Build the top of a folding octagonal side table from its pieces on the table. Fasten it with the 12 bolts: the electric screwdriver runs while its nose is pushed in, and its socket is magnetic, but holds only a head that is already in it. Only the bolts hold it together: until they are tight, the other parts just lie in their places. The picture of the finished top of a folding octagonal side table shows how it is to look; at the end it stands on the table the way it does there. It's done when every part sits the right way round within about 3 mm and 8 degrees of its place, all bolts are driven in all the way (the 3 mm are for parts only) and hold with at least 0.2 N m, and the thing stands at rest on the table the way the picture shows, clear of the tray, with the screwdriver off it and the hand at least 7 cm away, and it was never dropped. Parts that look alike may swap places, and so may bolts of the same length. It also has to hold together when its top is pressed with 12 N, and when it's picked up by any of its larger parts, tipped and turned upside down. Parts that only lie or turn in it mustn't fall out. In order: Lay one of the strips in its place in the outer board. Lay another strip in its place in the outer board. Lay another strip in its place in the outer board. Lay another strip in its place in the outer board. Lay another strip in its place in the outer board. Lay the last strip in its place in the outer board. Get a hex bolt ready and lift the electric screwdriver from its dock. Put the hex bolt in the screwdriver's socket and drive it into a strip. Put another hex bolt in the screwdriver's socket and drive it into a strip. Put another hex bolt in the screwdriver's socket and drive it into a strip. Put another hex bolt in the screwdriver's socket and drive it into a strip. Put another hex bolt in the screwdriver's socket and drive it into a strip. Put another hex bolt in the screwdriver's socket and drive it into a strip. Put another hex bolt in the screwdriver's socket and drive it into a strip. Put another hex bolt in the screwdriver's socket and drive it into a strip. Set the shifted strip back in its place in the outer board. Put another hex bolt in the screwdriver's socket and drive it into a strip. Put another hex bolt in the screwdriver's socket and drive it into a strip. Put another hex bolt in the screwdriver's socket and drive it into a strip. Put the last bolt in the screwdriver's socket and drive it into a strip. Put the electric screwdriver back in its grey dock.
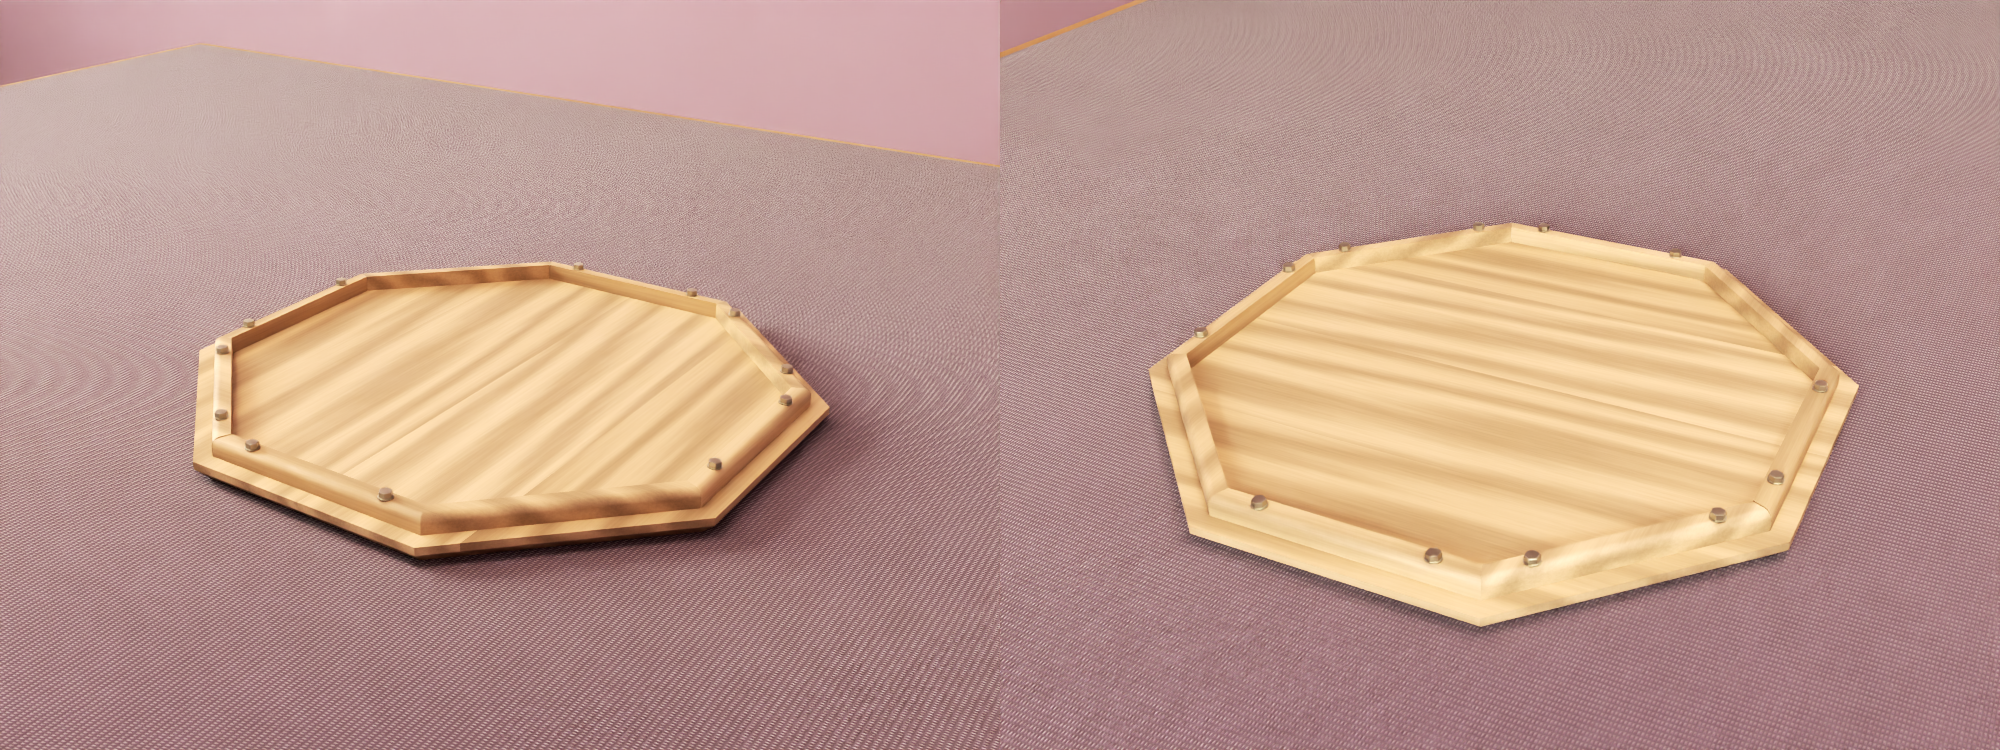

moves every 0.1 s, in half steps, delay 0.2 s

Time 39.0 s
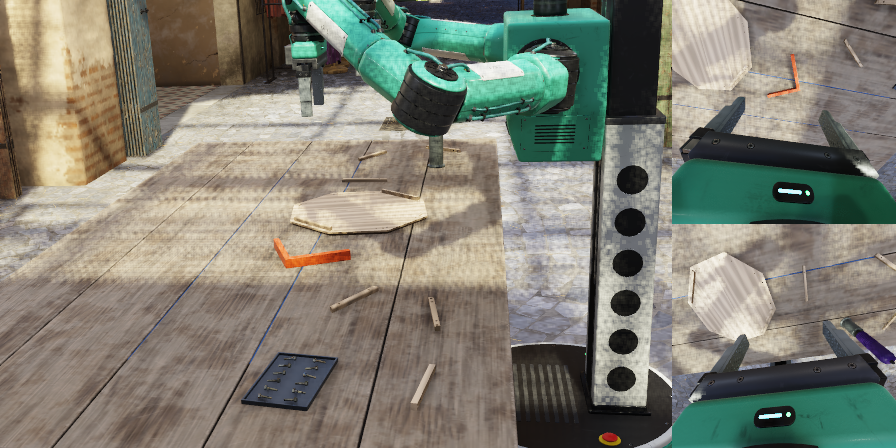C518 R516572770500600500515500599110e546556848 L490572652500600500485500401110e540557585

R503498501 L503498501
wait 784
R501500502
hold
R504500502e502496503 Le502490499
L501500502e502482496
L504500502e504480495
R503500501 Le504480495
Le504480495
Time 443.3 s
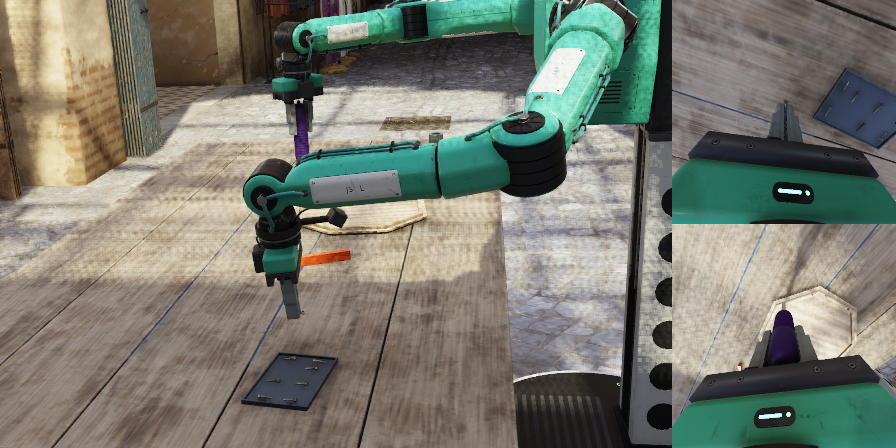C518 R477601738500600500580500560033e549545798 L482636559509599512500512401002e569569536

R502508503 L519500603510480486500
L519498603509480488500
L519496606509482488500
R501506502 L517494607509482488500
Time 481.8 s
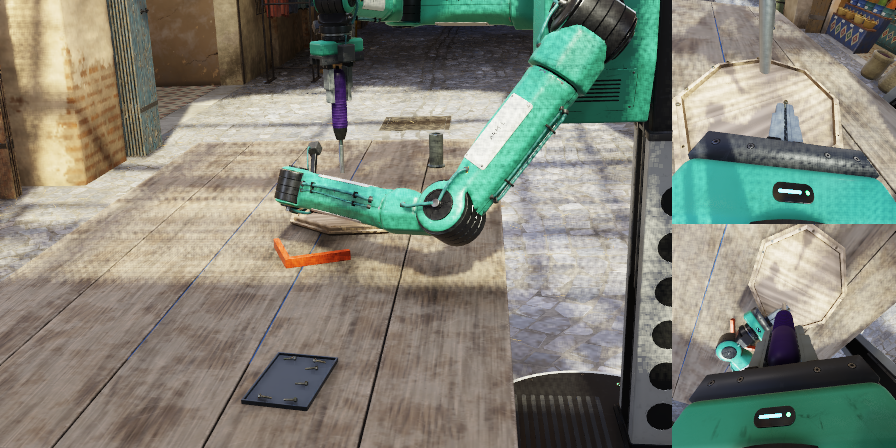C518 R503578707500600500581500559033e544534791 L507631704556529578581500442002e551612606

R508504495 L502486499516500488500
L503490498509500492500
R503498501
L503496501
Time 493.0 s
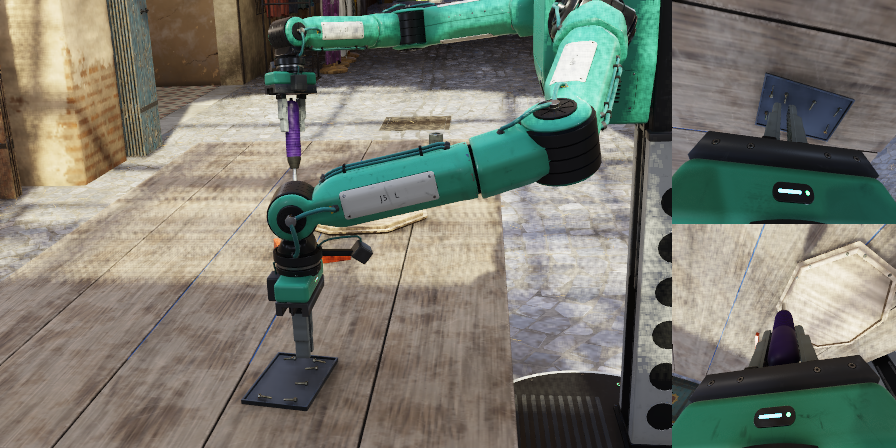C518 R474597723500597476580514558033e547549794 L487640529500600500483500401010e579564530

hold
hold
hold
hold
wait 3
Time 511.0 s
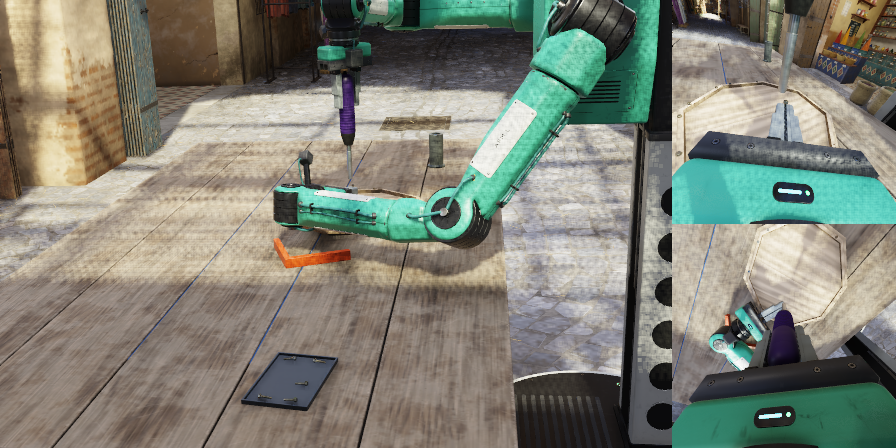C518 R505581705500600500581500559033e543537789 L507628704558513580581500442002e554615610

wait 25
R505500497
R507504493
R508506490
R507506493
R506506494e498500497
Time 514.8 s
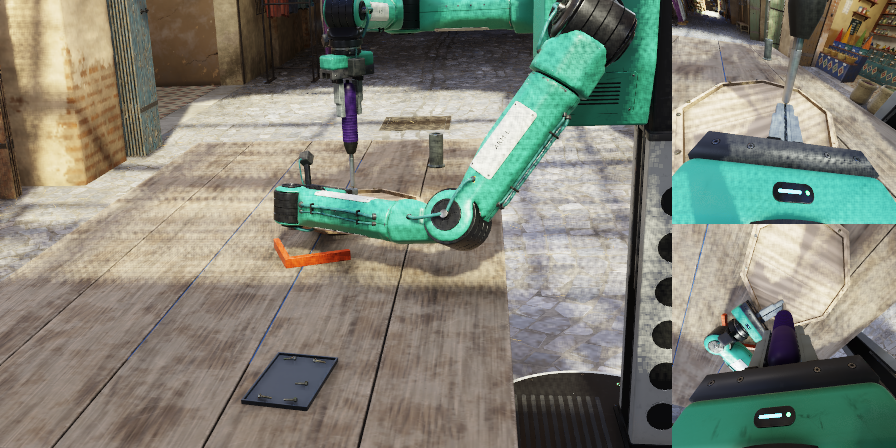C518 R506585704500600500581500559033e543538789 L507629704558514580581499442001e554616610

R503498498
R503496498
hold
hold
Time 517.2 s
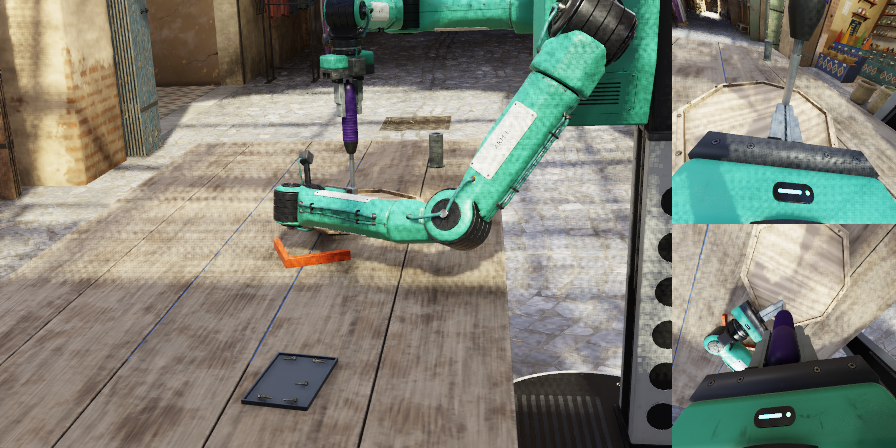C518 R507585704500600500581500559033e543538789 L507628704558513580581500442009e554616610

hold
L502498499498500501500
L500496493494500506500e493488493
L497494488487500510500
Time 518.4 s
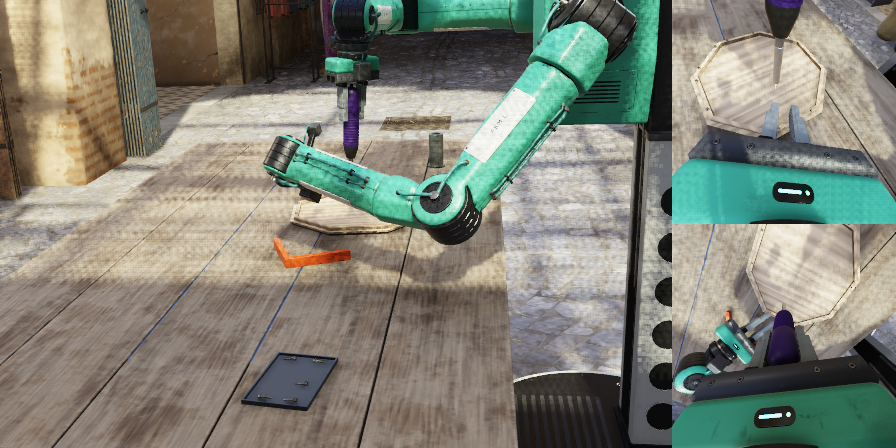C518 R508587698492600500580506559033e542538786 L501626684546560565578507438016e547605592

R510528451499500517500 L489502396490516525500
R506524468500500512500 L492502397493516523494
R503518486 L493502398494516520500
R502510496 L491500398494518520500
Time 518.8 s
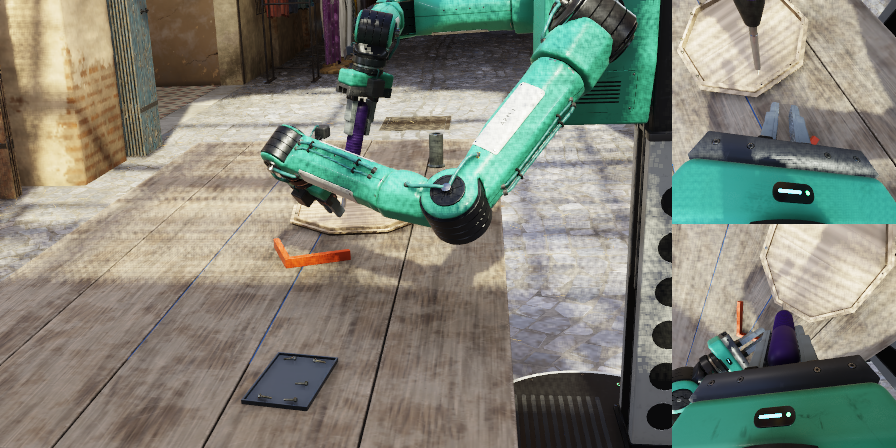C518 R510593686477597500579518559033e538540778 L498627660539575554568516429016e549599576

R501504502498500501500 L487500400495518519500e513464445
R502498503 L488498397494518518500
L489500396493518519500
L493500398493518519500
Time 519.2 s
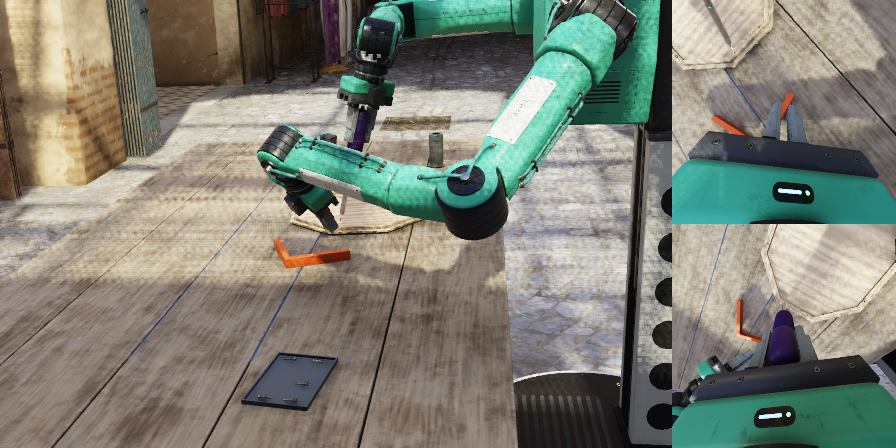C518 R509596685476597500578519559033e538542776 L495627638533582547556523420010e554593563

L497500396494518518500
L496500394493518516500
L495502397492518517500
L494502400492518517500
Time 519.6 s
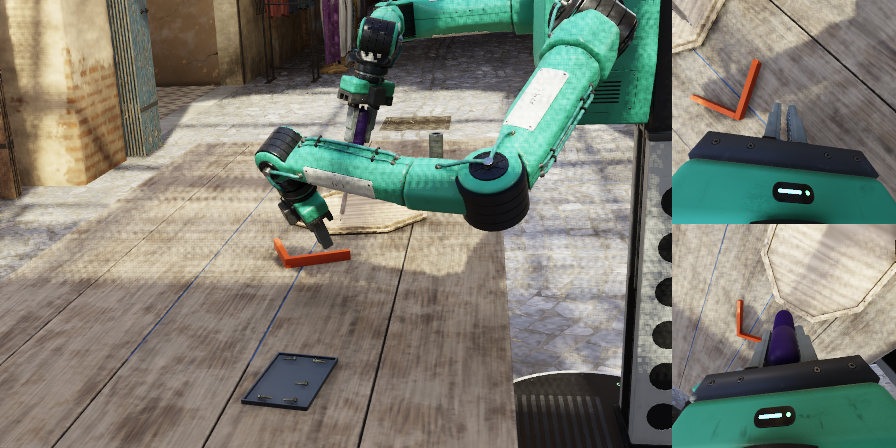C518 R510596685476597500578519559033e538542777 L493628612527589538539526412010e561584549

L495502397492520517500
L495502397491520515500
L492500399491520515500
L489500399492520514500
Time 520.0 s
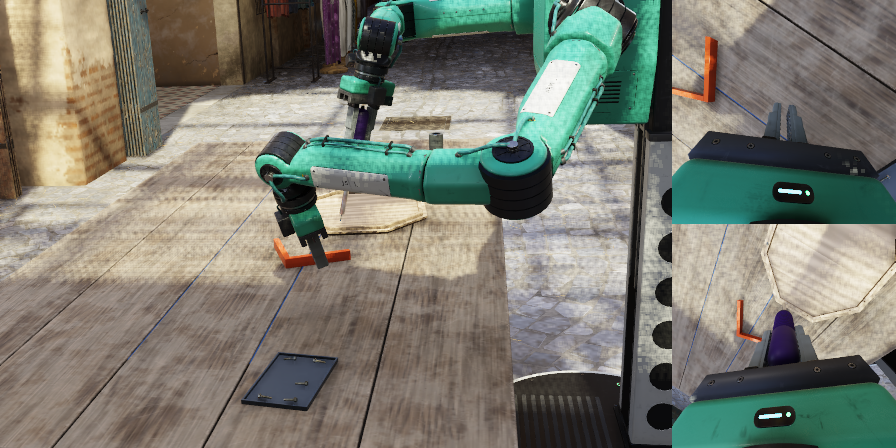C518 R510596685476597500578519559033e538542777 L492629592521593530524525406010e566579542

L491502395492520514500
L492502392490520514500
L490500393490520514500
L492498399490520514500
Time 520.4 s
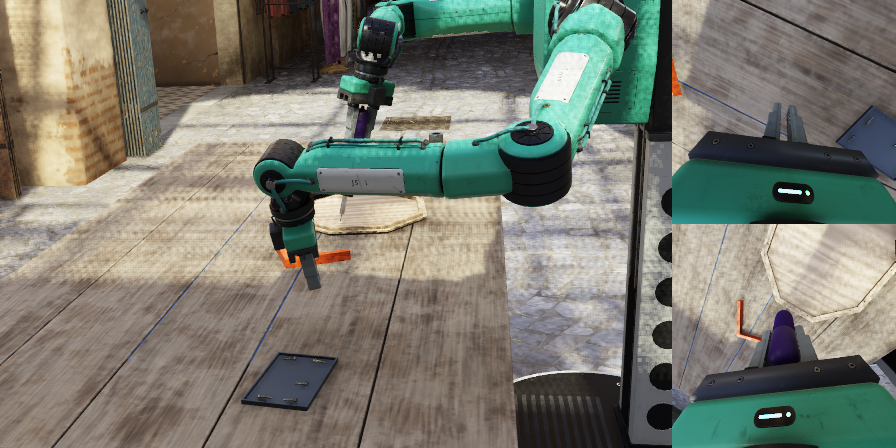C518 R510596685476597500578519559033e538542777 L489630566515597520505520402010e573571535

L492500399487520513500
L494504400489522512500
L495508397489522512500
L496512399489520512500
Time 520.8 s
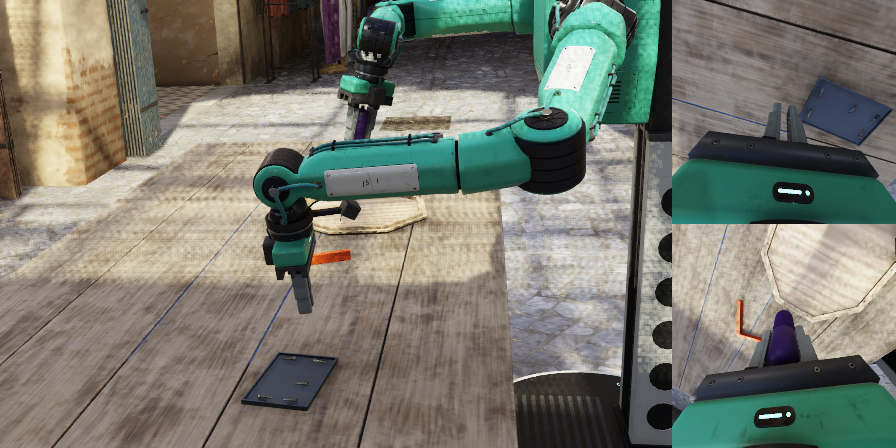C518 R510596685476597500578519559033e538542777 L487631543508599511488512401010e576566532

L490518408487518510500
L486522421489516509500e484504508
L490526445492512505500
L497526464493508504500
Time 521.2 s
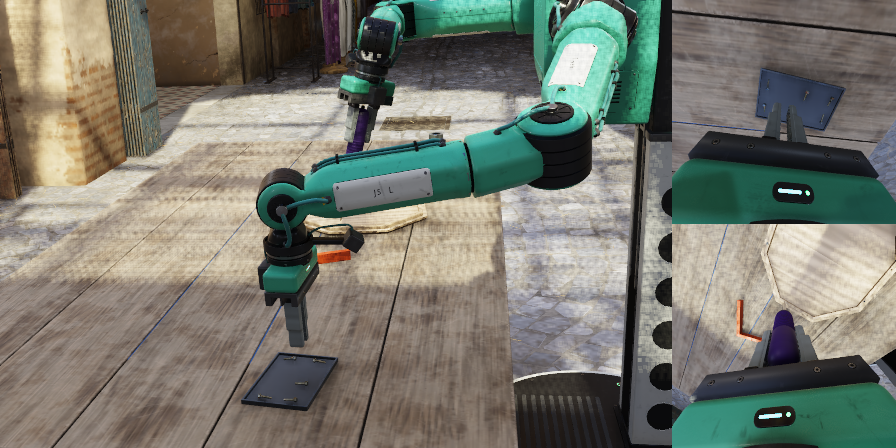C518 R510595685476597500578519559033e538542777 L485635523502600503473503404010e576565531

L499522484
L501514494
hold
hold
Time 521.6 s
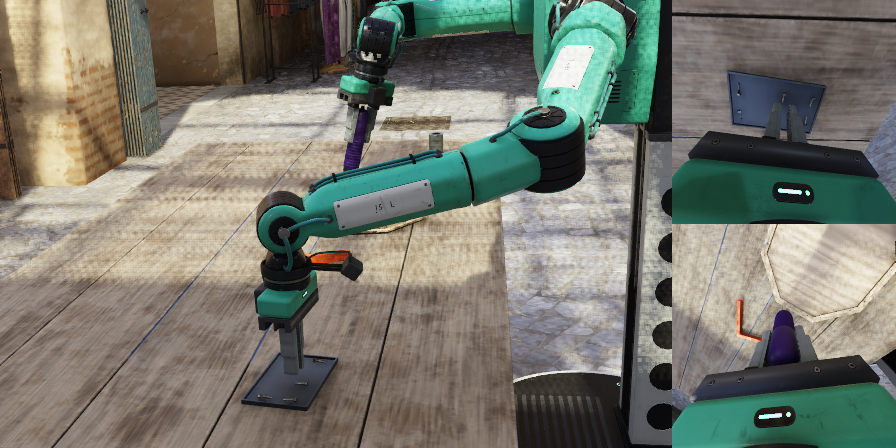C518 R510596685476597500578519559033e538542777 L484640518500600500470500405010e575567532

hold
hold
hold
hold
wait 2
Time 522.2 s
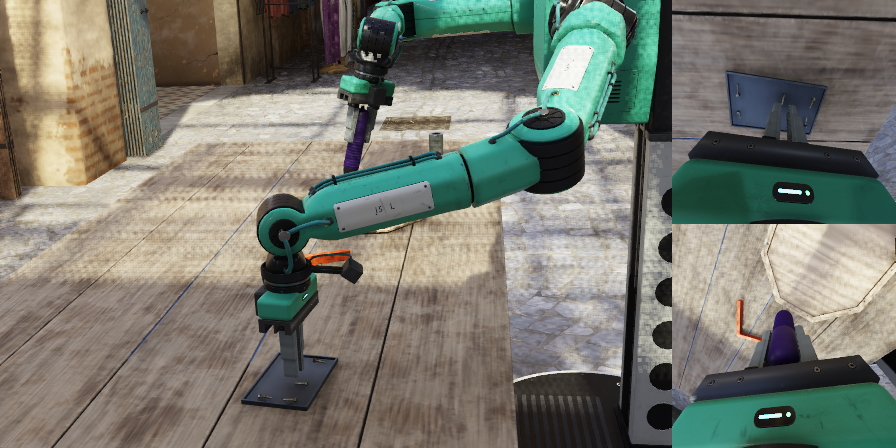C518 R510596685476597500578519559033e538542777 L484640518500600500470500405010e575567532

hold
hold
hold
hold
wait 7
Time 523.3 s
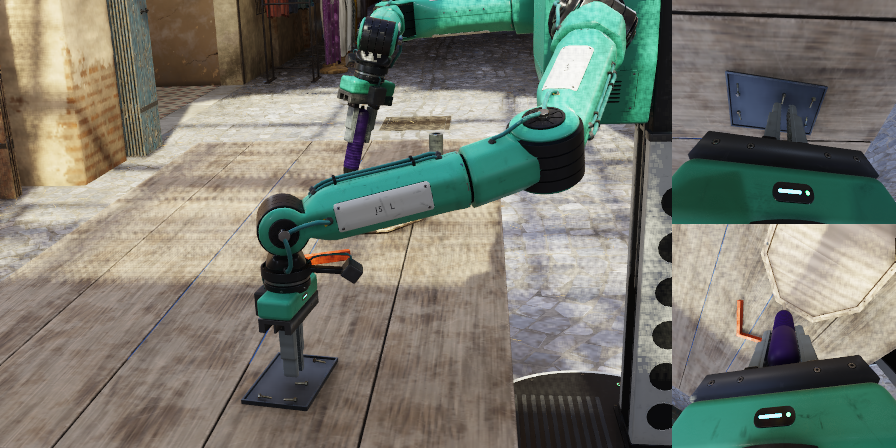C518 R510596685476597500578519559033e538542777 L484640518500600500470500405010e575567532

hold
hold
hold
hold
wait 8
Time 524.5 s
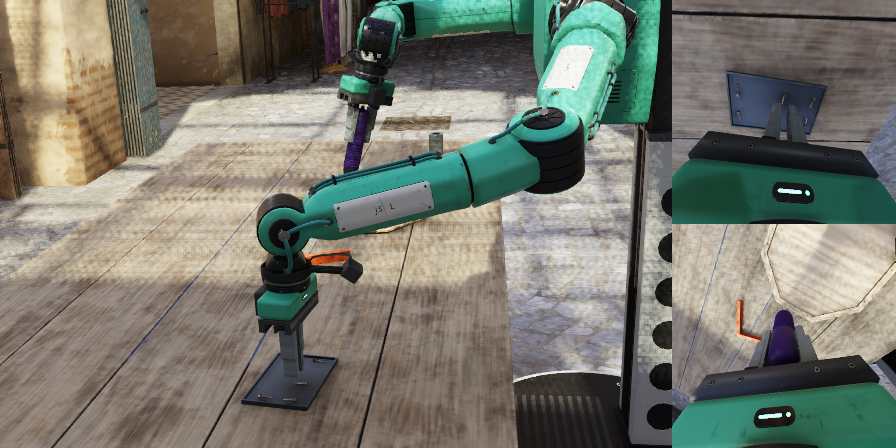C518 R510596685476597500578519559033e538542777 L484640518500600500470500405010e575567532

hold
hold
hold
hold
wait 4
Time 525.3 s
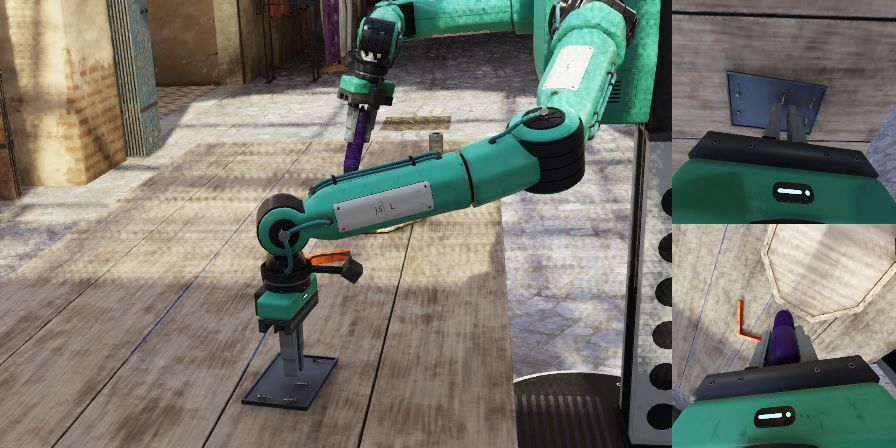C518 R510596685476597500578519559033e538542777 L484640518500600500470500405010e575567532

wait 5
R501498502 L502500503500502500500
R497502499 L503506505500504500500
R497506499 L505510504
R501508502 L504510502
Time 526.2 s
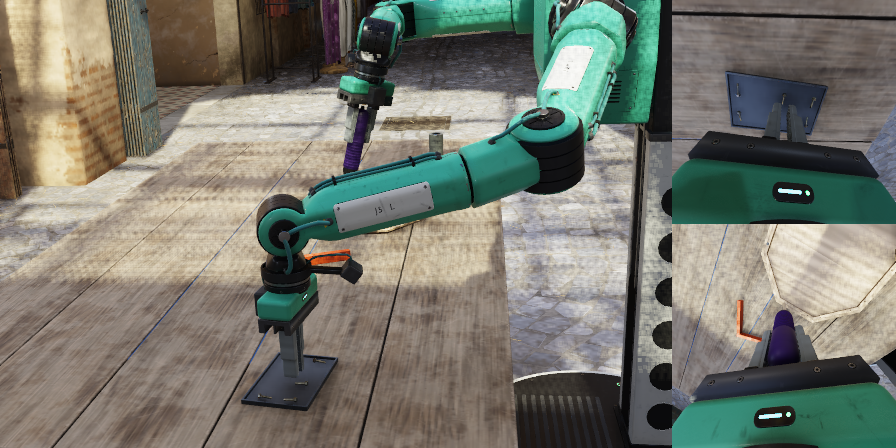C518 R509596685476597500578519559033e538542777 L484641518500600500469500405010e575567533

R503506505 L502510503
R503504505 L504508502
L504506502
R506498501 L504506502
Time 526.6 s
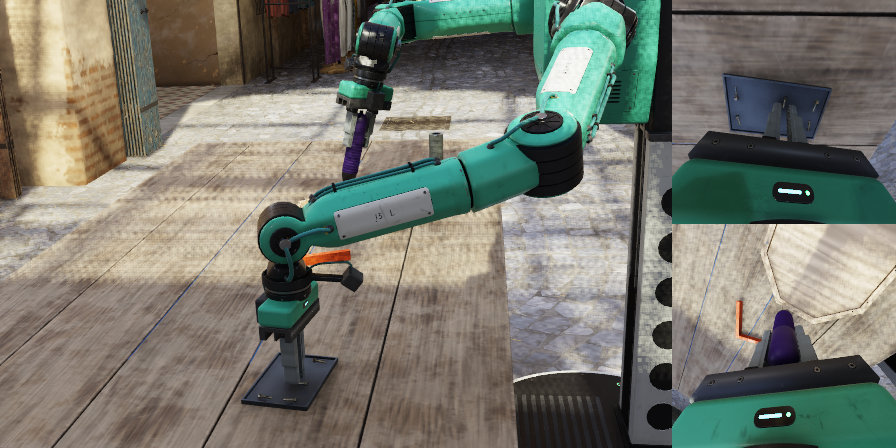C518 R509598685476597500578519559033e538543777 L484644518500600500468500405010e574568533

R507498500
R508500502 L503500501
L503500501
R504498502
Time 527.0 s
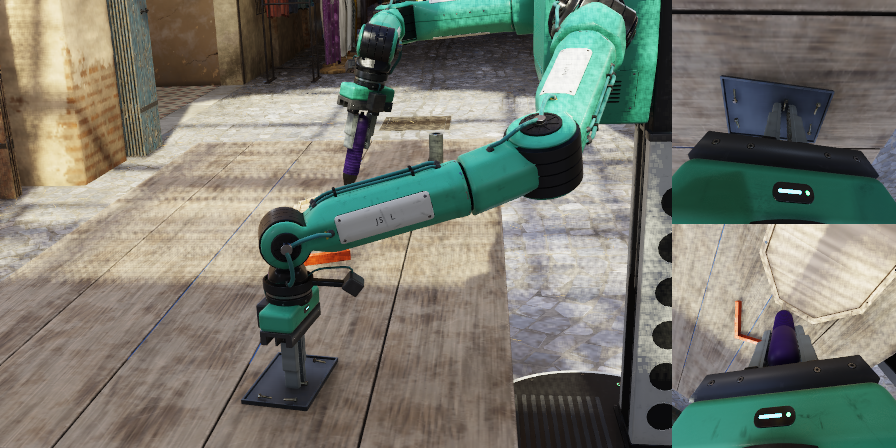C518 R509599685476597500578519559033e538543777 L484645518500600500468500405010e574569533

R498498501500500496500
R488496500501500490500
R481496500500500486500
R475496501499500484500
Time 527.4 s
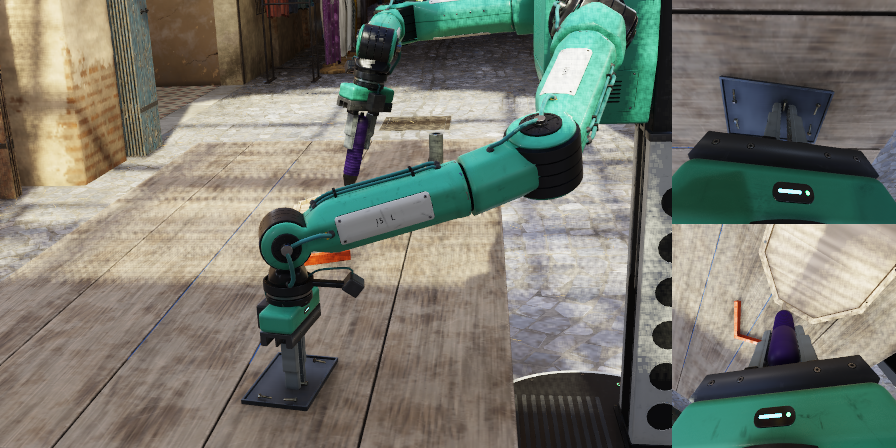C518 R508599685479598500579517559033e538544776 L484646518500600500468500405010e574569534

R482496502499500487500
R492494503
hold
hold
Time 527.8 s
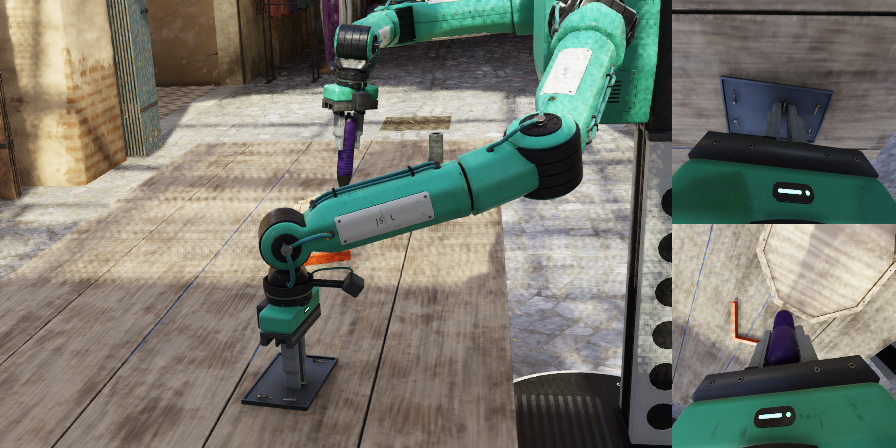C518 R504599685488599500580510559033e537544774 L484646518500600500468500405010e574569533

hold
hold
hold
hold
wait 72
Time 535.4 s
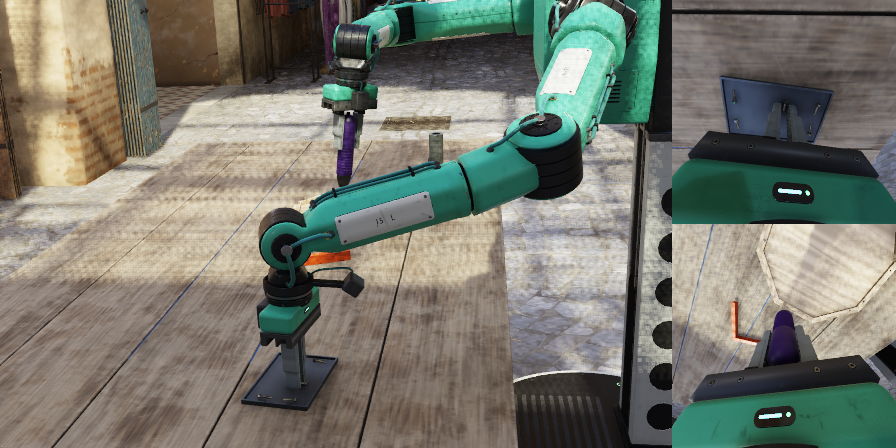C518 R504599685488599500580510559033e537544774 L484646518500600500468500405010e574569533

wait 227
L504498502500500500490
R496496500500500496500
R482496502500500488500
R477498500499500484500
R481500500499500487500
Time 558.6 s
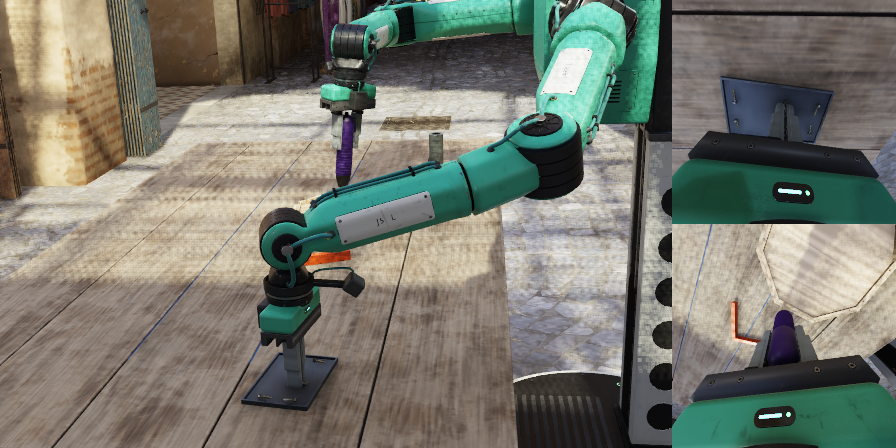C518 R502599685492600500580506559033e537544773 L484646518500600500468500405002e574569533

R489502502499500491500 L503492501
R495502503 L504484502
R499504503 L506470517503494501500
R501508502 L512458538507484500500
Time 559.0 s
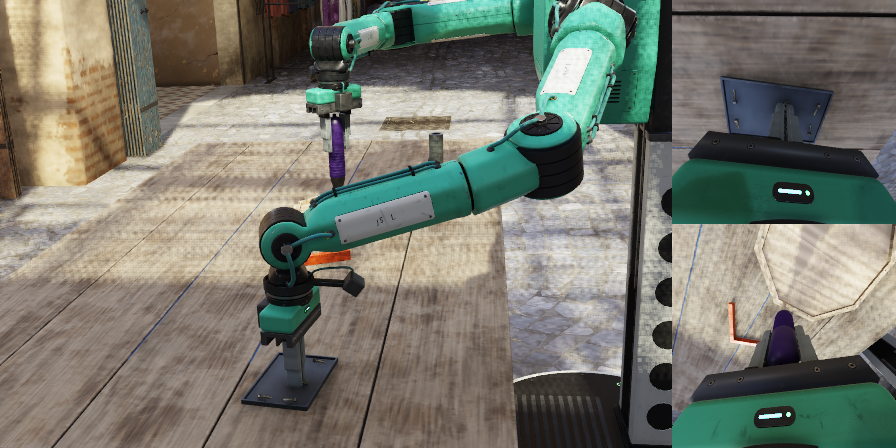C518 R499600685500600500581500559033e536545771 L484645518500600500468500405002e574569533

R501508502 L519460561513474499500
L526472583518462498500
L529480595521456496500
L528484598522456493500
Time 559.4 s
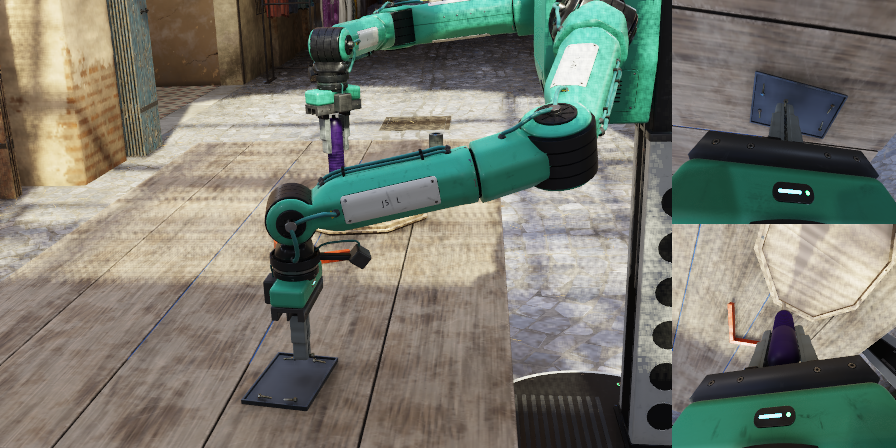C518 R499600685500600500581500559033e536545770 L488637531500600508487508401002e580565529

L525488597522456491500e512494493
R502506503 L526492602522456491500
L526492602521456489500
L525492605522456486500
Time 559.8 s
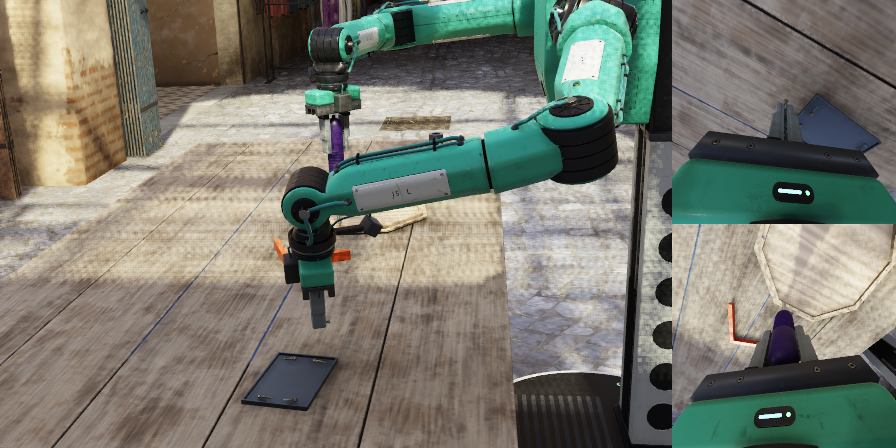C518 R499600685500600500581500559033e536546771 L493635552500597524521523405002e584562527

R502506503 L522492607524456485500
R502508503 L520492608523458484500
R501508502 L521496605522458482500
L522498604522460482500
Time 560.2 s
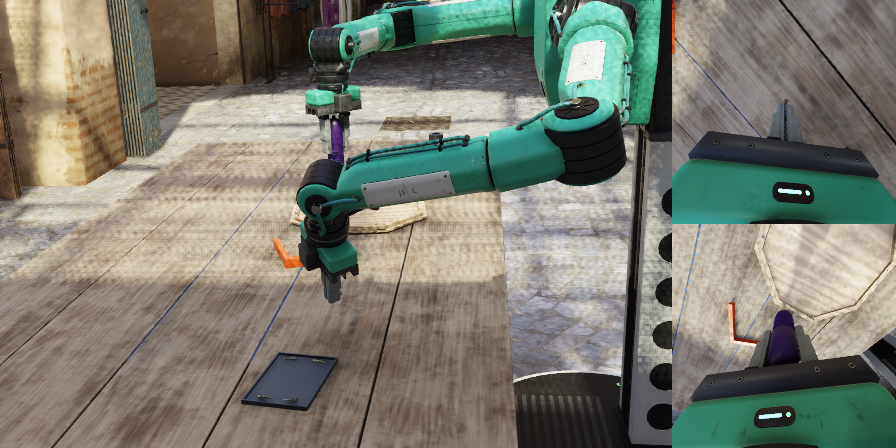C518 R499600685500600499581501559033e536546771 L498634574500592539552533421002e585564527

R501508502 L524498603519462481500
R502508503 L524496603519466481500
L526494602519468481500
R502510503 L527496604516470481500
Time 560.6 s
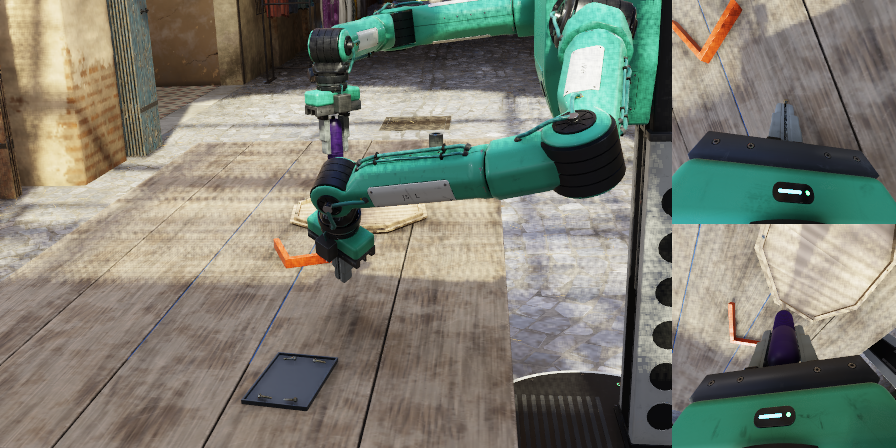C518 R498601685500600499581500559033e536546770 L502634594500586550574534442002e586568528

L527496604514474482500
L527494604514476482500
L527494604513478483500
R503510505 L527494604512482485500
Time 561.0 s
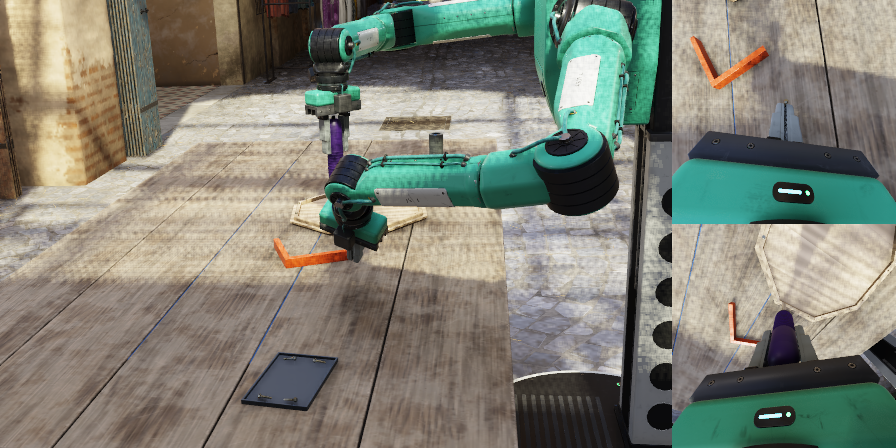C518 R498601685500600499581501559033e536546770 L508633619500579561590526466002e584577533

L526496602510484486500
L527494601509484488500
R504512502 L528494602509486488500
L527496604508488490500
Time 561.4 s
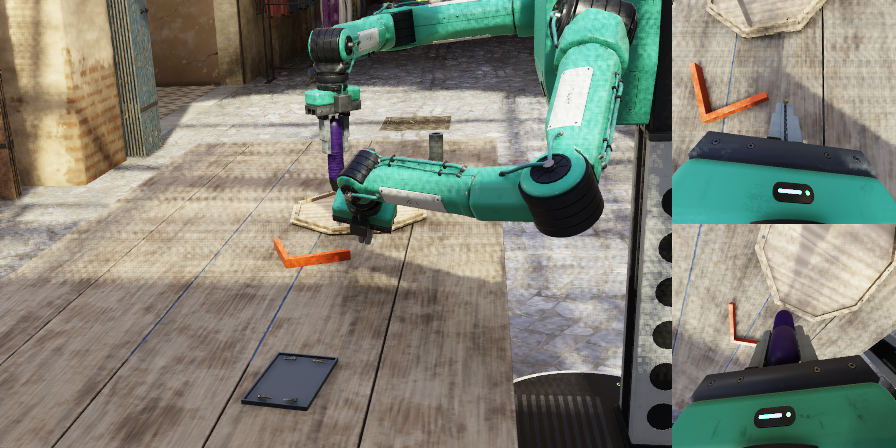C518 R498601685500600499581501559033e536546771 L513633638500574567596519479002e581585538

L526498606506490491500
L525500605506492491500
R503512505 L526502602506492491500
L525502600505492492500e477546566
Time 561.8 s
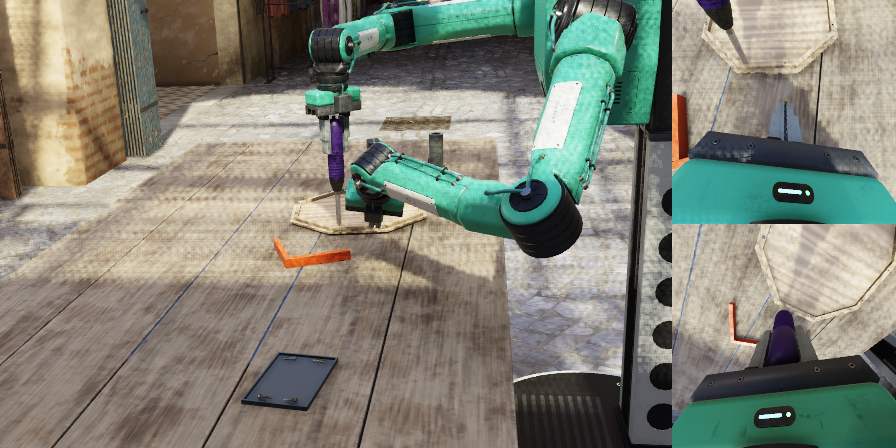C518 R498601685499600499581501559033e536546770 L519633664500570571599512489002e575599551

L525500600505492492500
R502514503 L524502603506492491500
L526508599506492491500
R504514502 L528514591505492492500
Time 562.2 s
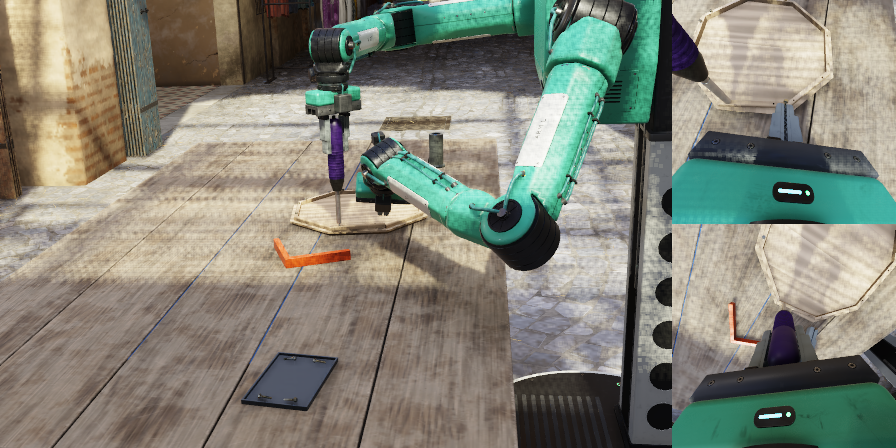C518 R498601685499600499581501559033e536546771 L523633683500568574600506494002e572606562

R504514502 L524522572503494493500
L516526552502496496500
L509524530503498498500
R504514502 L505520511502498499500
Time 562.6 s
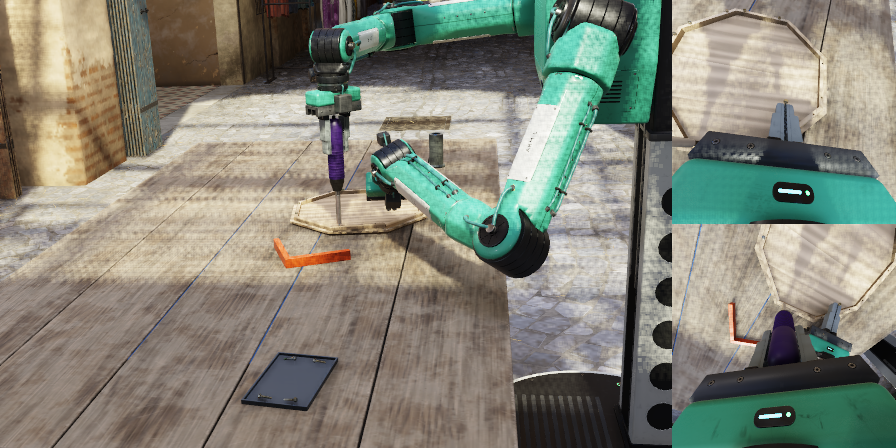C518 R498601685499600499581501559033e536546770 L528637701500565576600501499002e571616578

R504516502 L501514502
R502516503 L502510499
L502508499
R503518505 L500508500
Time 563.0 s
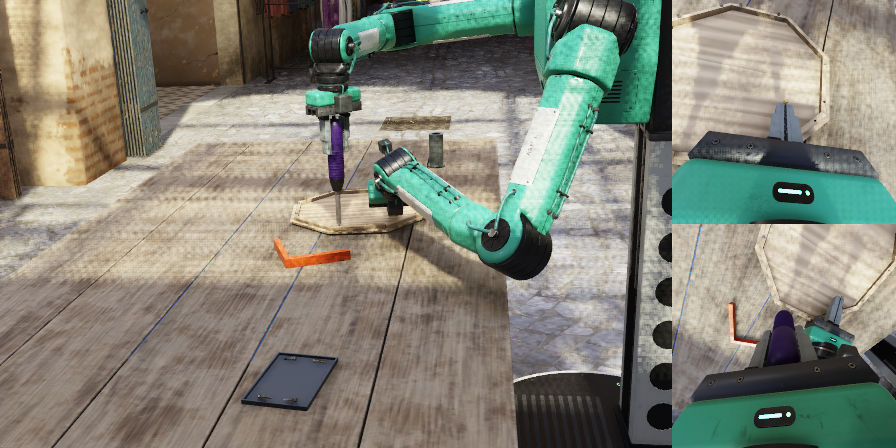C518 R498601685499600499580502559033e536546770 L529641703500564577600500501002e573619581

R502516503 L498506501
L501506502
Le494496499
R504514502
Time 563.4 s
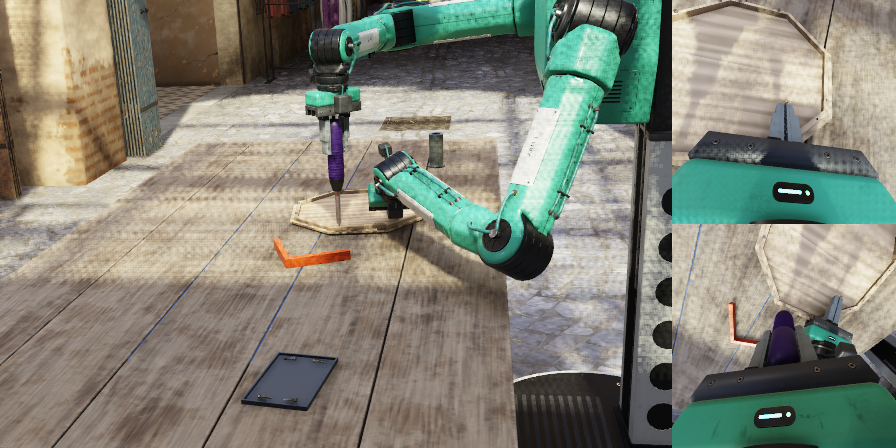C518 R498601685500600499581501559033e536546770 L528643704500564577600500501002e574619581

R504516502502500499500
hold
hold
hold
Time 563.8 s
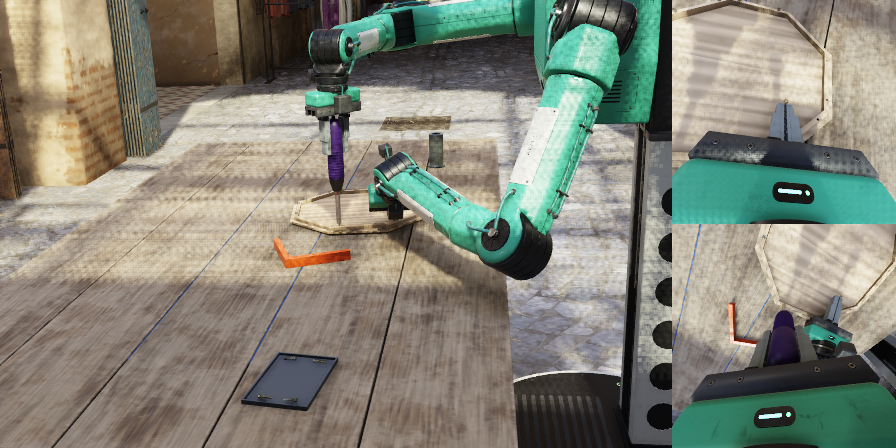C518 R498601685500600499580501559033e536546770 L529643704500564577600500500002e573619581

hold
hold
hold
hold
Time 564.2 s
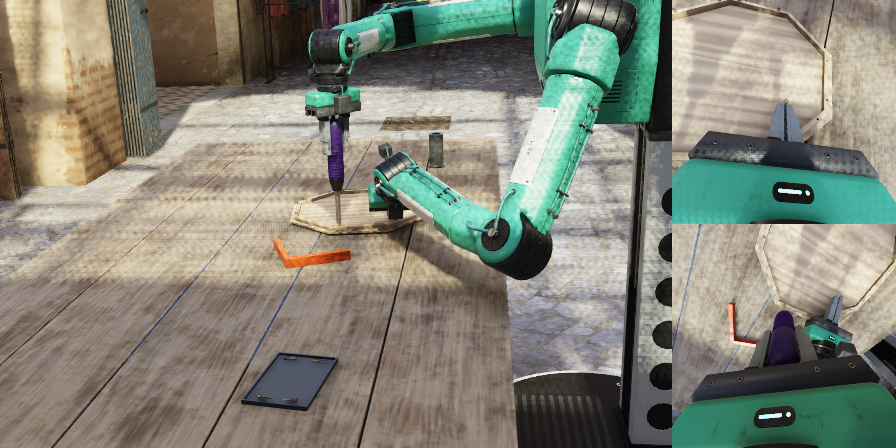C518 R498601685500600499580501559033e536546770 L529643704500564577600500500002e573619581

hold
hold
hold
R503512501
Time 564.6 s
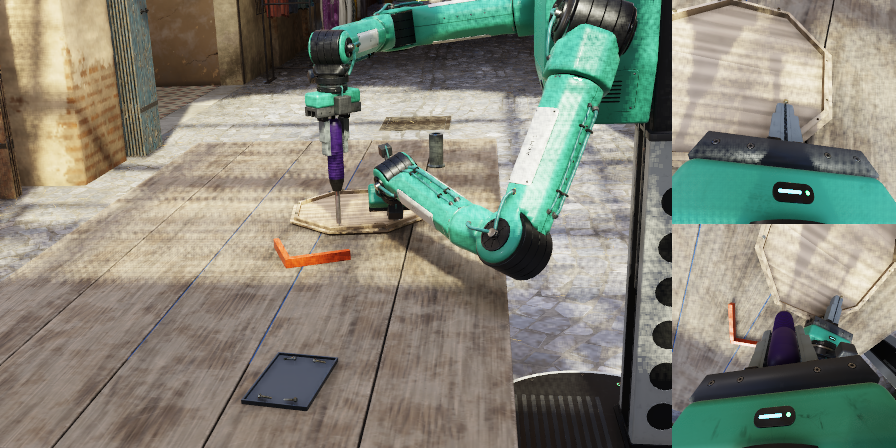C518 R498602685499600499580501559033e536546770 L529643704500564577600500501002e573619581

hold
hold
R506512501
hold
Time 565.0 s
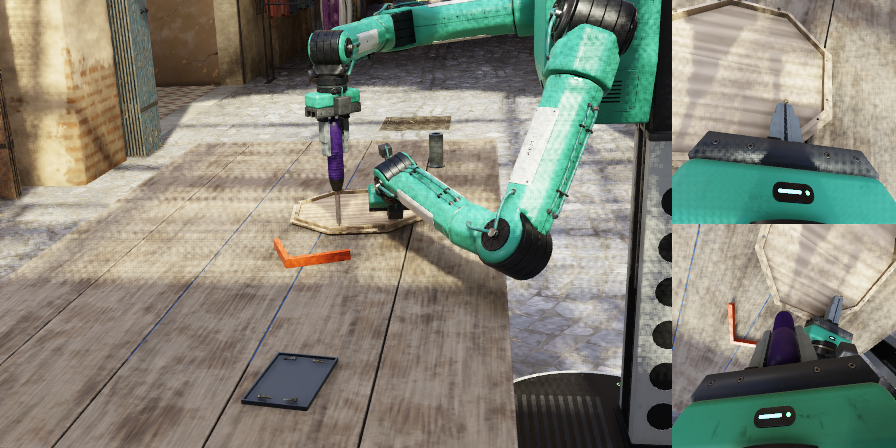C518 R498602685500600499580501559033e536546770 L529643704500564577600500500002e573619581

hold
hold
hold
hold
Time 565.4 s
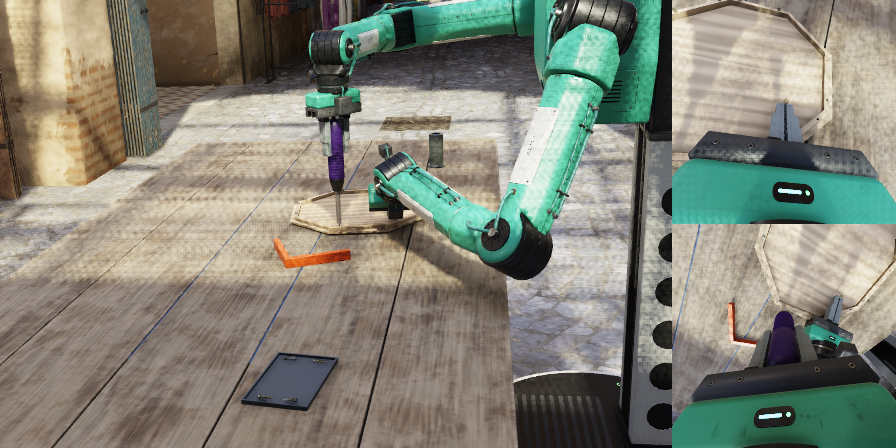C518 R498602684499600499580501559033e536546770 L528643704500564577600500500002e573619581

hold
hold
hold
hold
